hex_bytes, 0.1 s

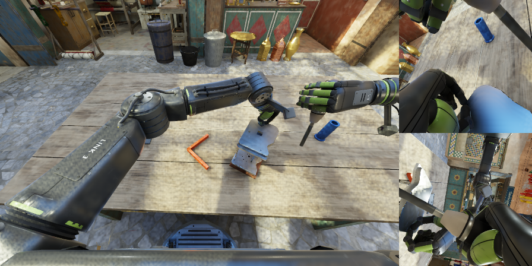R 315 273 353, -54 47 69, -82 -15 -54, 0, tips 15 42 123, 21 49 125, 4 45 122, -12 47 122, -28 51 109. L 258 408 388, 3 100 2, -85 4 -53, 0, tips 18 -41 106, 19 -56 108, 7 -44 71, -10 -40 63, -21 -39 56. Base. Head 0 50. Camera 563, 0 77 64, 100 0 0

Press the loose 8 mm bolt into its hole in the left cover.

800800800800800800FFF800800800800800800800800800800800800800800800800800800800800800FFF7FF81980C8007F480D800800800800800800800800800800800800800800
